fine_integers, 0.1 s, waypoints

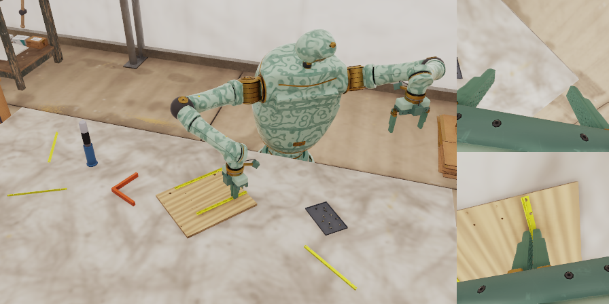R 465 -378 32, 0 0 -100, 94 35 -1, 3. L 506 267 285, 1 1 -100, 0 100 1, 110. Base. Camera 1709 -680 1240, -77 17 -61, 22 98 0
46473,-37823,3182,-17887,-25804,75,326,50594,26747,28470,58,31354,122,11000,0,0,0

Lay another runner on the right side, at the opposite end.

46522,-37827,2626,-17854,-25746,-1,309,50588,26750,28466,58,31348,121,11000,11,17,7
